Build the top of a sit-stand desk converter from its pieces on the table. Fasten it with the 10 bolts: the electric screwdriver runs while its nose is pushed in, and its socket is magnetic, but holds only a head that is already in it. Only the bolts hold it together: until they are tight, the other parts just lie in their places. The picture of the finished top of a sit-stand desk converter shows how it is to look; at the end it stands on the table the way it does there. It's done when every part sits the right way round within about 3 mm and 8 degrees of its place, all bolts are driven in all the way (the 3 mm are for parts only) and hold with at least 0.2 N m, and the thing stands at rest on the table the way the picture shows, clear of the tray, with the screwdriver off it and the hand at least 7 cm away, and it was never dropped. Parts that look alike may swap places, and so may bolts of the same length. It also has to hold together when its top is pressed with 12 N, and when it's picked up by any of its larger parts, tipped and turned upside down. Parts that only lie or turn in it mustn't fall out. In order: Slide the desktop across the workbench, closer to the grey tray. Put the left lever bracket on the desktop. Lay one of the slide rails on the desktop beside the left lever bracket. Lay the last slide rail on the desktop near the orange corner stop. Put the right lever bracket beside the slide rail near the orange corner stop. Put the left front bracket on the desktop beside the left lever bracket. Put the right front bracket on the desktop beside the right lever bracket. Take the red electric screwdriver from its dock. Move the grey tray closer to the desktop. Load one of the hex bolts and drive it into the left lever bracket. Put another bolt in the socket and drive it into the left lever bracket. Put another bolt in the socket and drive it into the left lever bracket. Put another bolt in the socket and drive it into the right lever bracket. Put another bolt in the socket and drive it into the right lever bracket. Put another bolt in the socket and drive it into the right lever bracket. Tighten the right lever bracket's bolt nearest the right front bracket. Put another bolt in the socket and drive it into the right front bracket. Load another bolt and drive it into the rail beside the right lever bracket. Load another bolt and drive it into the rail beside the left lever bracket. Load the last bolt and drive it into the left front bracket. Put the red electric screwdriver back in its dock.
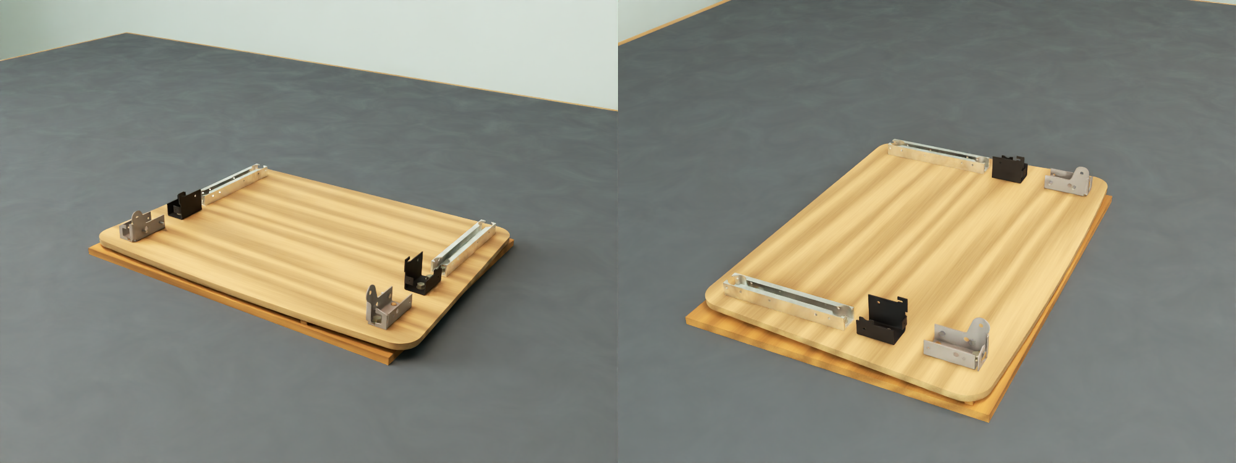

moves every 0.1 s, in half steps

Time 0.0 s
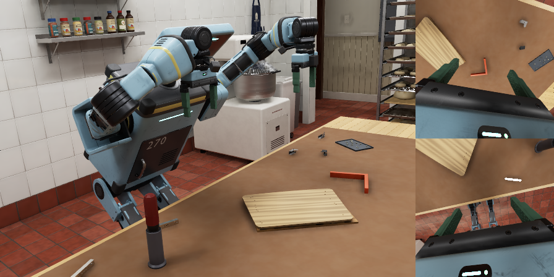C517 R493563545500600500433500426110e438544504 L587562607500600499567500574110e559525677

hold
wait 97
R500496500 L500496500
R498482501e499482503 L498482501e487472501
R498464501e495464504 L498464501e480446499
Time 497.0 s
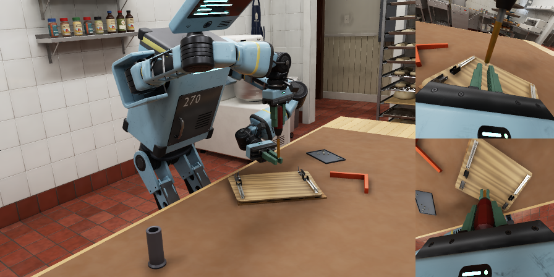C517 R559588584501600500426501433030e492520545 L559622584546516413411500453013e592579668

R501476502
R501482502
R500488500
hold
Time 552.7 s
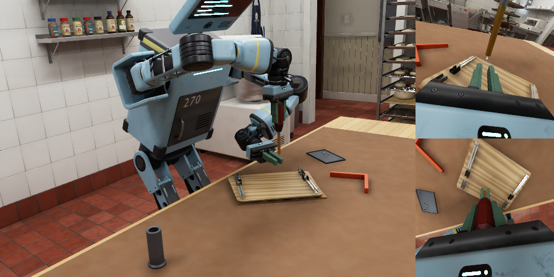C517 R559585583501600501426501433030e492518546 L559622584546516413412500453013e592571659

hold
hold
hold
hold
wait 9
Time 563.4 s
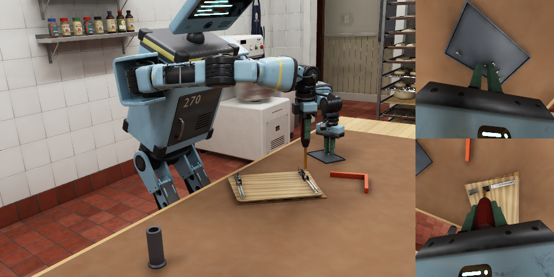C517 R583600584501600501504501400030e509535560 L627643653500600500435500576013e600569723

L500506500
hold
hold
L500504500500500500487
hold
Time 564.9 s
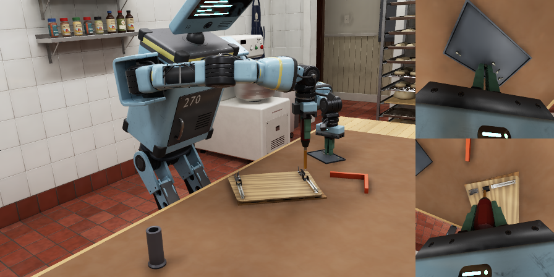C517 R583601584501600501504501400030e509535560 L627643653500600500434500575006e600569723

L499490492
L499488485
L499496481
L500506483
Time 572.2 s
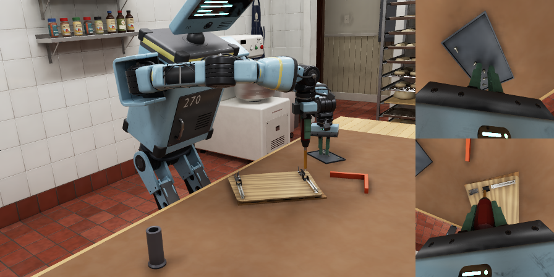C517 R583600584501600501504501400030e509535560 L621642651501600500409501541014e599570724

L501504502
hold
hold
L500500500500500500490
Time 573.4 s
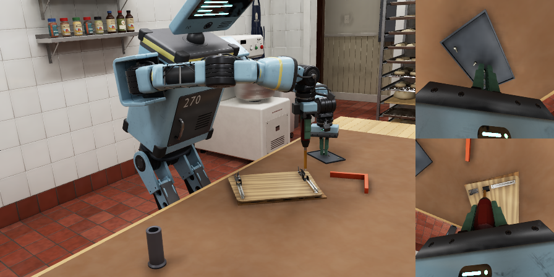C517 R583600584501600501504501400030e509535560 L621642652501600500409501541006e599571724

hold
L500498500
L497494499
L497490497
L496490495
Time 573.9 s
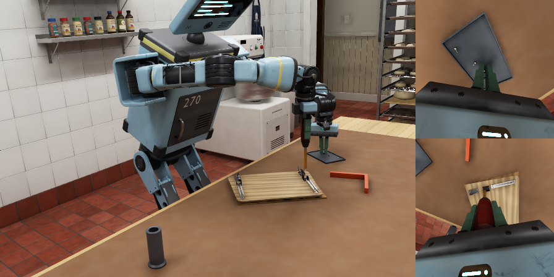C517 R583600584501600501504501400030e509535560 L620641651501600500409501541006e599570724

L495490491498500501500
L491492487493500503500
L488496485486500508500
L492500490475500512500
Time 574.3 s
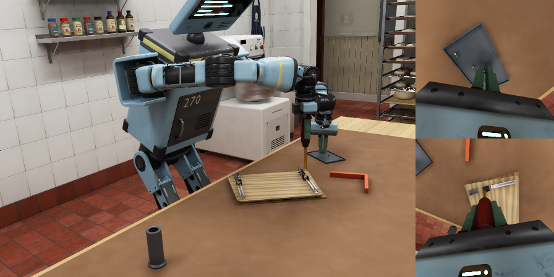C517 R583600584501600501504501400030e509535560 L618640648497600492409500541006e599570725

L496502495463500516500
L498502501457500521500
L499500503453500522500
L501498504450500521500
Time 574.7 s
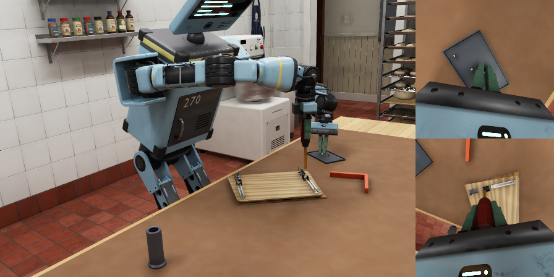C517 R583600584501600501504501400030e509535560 L618640648482590460409500541006e595569735

L503498503450500521500
L504498505450500521500
L504500505454498520500
L502502506463498516500
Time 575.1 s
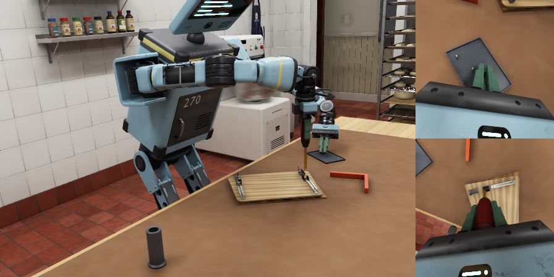C517 R583600584501600501504501400030e509535560 L619640650470567432408500540006e591571741

L501504502473500513500e491518499
L500504500483500506500
L500504500493500503500
hold
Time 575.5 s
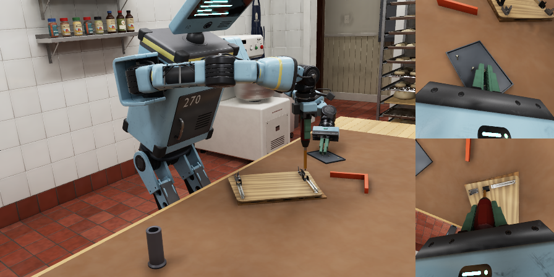C517 R583600584501600501504501400030e509535560 L619640650467557425408500540006e589574741

hold
hold
hold
L498506501502502499514
L498506501502502499506
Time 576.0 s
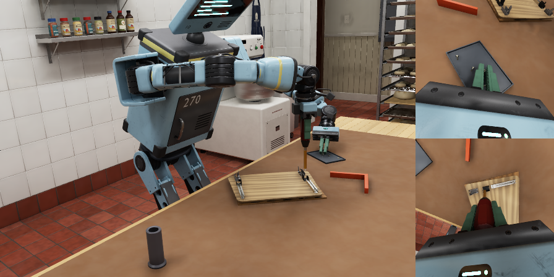C517 R583600584501600501504501400030e509535560 L619640650467557425408501540007e589575741

L499502498
hold
L498498501
L498494501
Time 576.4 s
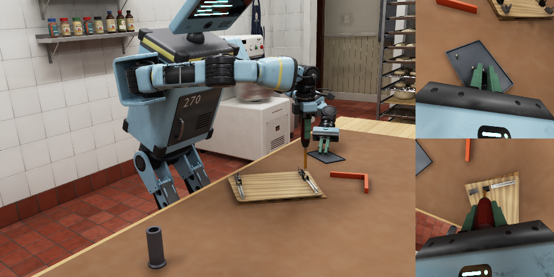C517 R583600584501600501504501400030e509535560 L619641650467558425409500541012e589575741

L500490500502500499500
L500488500507500497500
L501488502514500492503
L501488502525500488500
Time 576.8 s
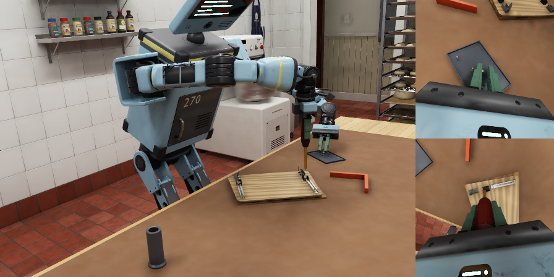C517 R583600584501600501504501400030e509535560 L619638650469563429409501541012e590572742

L500492504535500486500
L500496506544500481495
L503500507550500479500
L505498509549500477500
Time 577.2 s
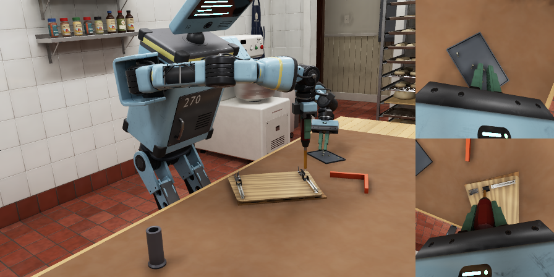C517 R583600584501600501504501400030e509535560 L619637651479585452409500541010e593566740

L505500509549500477500
L504500509550500479500
L505498509546500480500
L505500507537500484500
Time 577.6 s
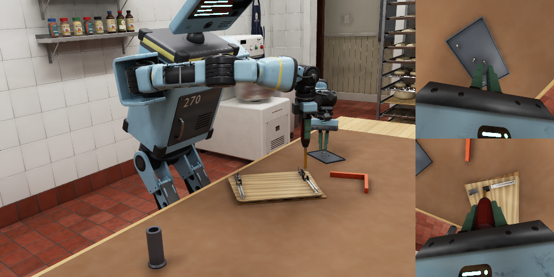C517 R583600584501600501504501400030e509535560 L620637653494599486409500541010e597567732

L502502506527500487503
L500504504516500492500
hold
L500502500502500499496
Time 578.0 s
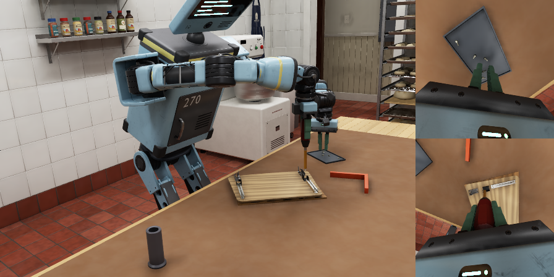C517 R583600584501600501504501400030e509535560 L620637654501600499409501541013e599568727

hold
hold
hold
hold
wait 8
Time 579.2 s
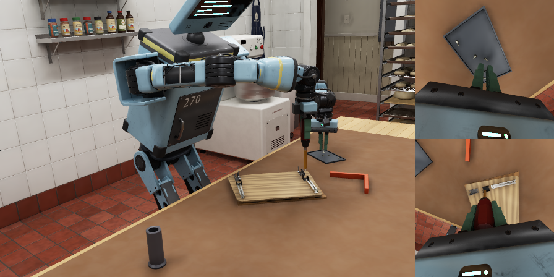C517 R583600584501600501504501400030e509535560 L621637654501600500409501541008e599568727

hold
hold
hold
hold
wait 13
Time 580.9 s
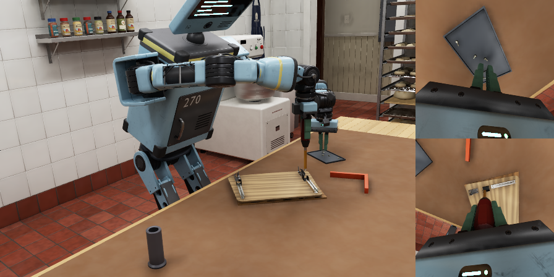C517 R583600584501600501504501400030e509535560 L621637654501600500409501541008e599568727

hold
hold
hold
hold
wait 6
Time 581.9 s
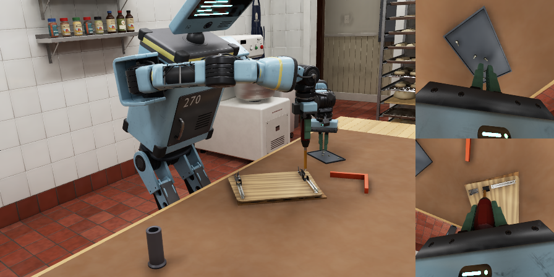C517 R583600584501600501504501400030e509535560 L621637654501600500409501541008e599568727

L502498499500504500500
L507498495500512500500
L516496492500522500500
L521496488500532500500
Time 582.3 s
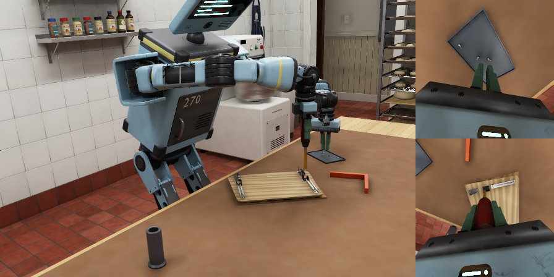C517 R583600584501600501504501400030e509535560 L623637653501600500415501552008e599568726

L523498487500534500500
L521500488500532500500e508496482
L514502492500524500500
L507506497500512500500
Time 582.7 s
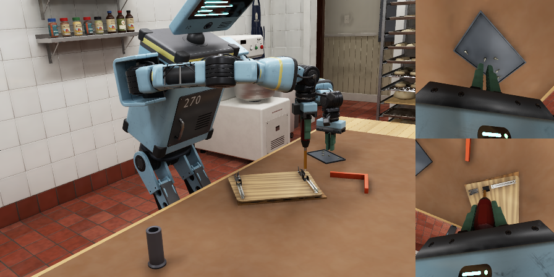C517 R583601584501600501504501400030e509536560 L627637650500600500427500568008e601568722

hold
hold
hold
hold
hold
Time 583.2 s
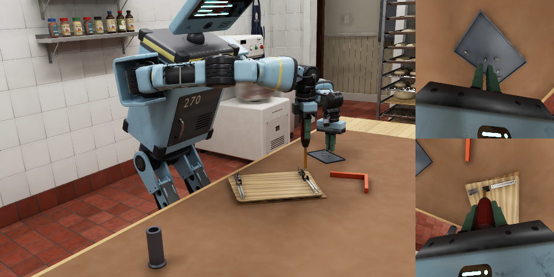C517 R583600584501600501504501400030e509535560 L627638650500600500428501569008e601568722

hold
hold
hold
hold
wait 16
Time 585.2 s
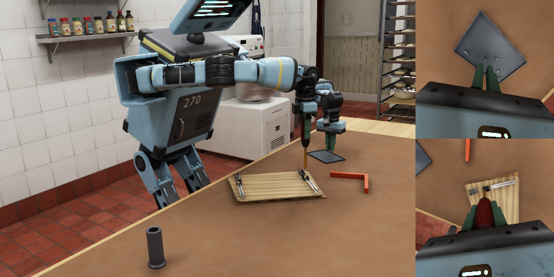C517 R583600584501600501504501400030e509536560 L627638650500600500428501569008e601568722

hold
hold
hold
hold
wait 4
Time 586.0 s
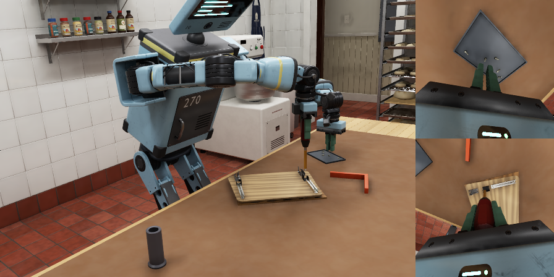C517 R583600584501600501504501400030e509536560 L627638650500600500428501569008e601568722

hold
hold
hold
hold
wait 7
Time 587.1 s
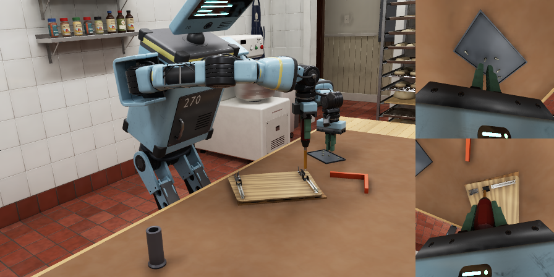C517 R583600584501600501504501400030e509536560 L627638650500600500428501569008e601568722

hold
hold
hold
hold
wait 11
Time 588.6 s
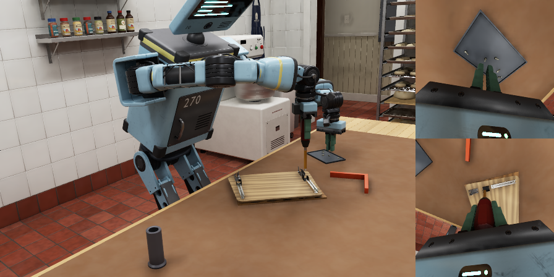C517 R583600584501600501504501400030e509536560 L627638650500600500428501569008e601568722

hold
hold
hold
hold
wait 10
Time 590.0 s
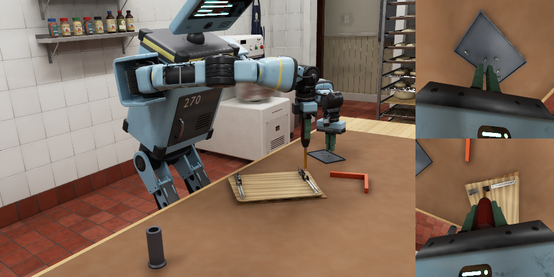C517 R583600584501600501504501400030e509536560 L627638650500600500428501569008e601568722

hold
hold
hold
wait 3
R500500500 L500502500
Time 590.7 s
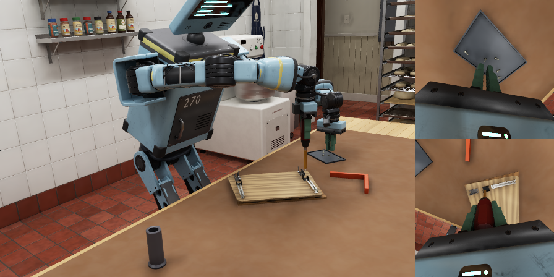C517 R583600584501600501504501400030e509536560 L627638650500600500427501569008e601568722

R500504500 L500506500
R500506500 L500508500
R500508500 L500510500
R500508500 L500510500
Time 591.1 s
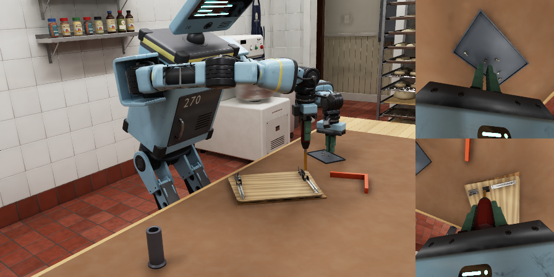C517 R583602584501600501504501400030e509536560 L627640650500600500428500569008e601569721

R501508502 L501510502
R501508502 L501510502
R500508500 L500510500
R500508500 L499508498
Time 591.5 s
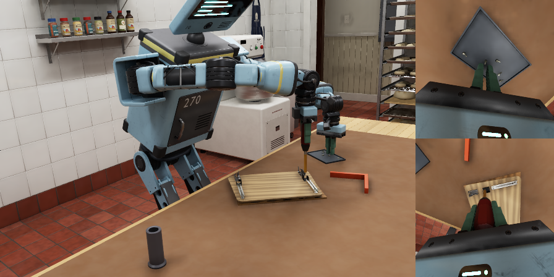C517 R583605584501600501504501400030e510538560 L627642650500600500427500569008e600570721

R500508500 L499508498
R500510500 L500508500
R500510500
R500510500 L498502501
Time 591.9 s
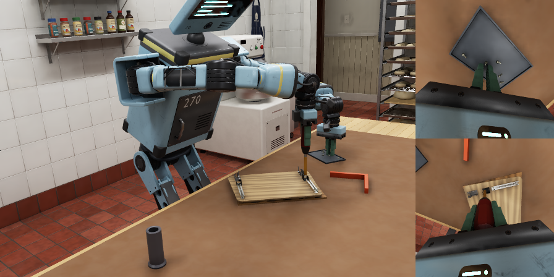C517 R583607584501600501504501400030e510539560 L627643650500600500428501569008e600571721

R500508500
R500506500
R500506500
R500508500
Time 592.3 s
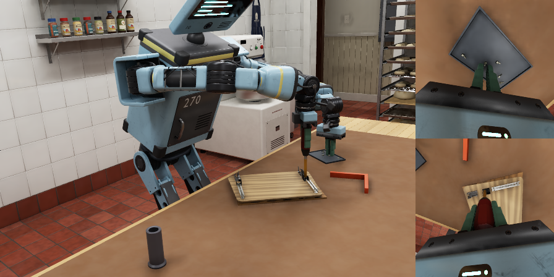C517 R583609584501600501504501400030e510541560 L627643650500600500428501569008e600571721

R500498500
hold
hold
hold
hold
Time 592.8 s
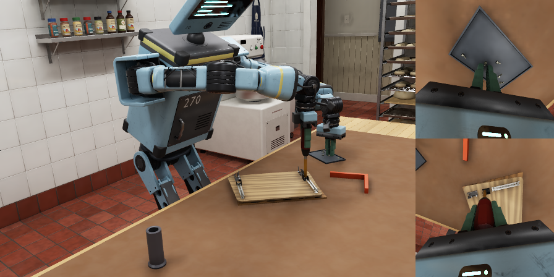C517 R583609584501600501504501400030e510541560 L627643650500600500428500569008e600571721

hold
L500500500500500500503
L500500500500500500503
L500500500500500500496
hold
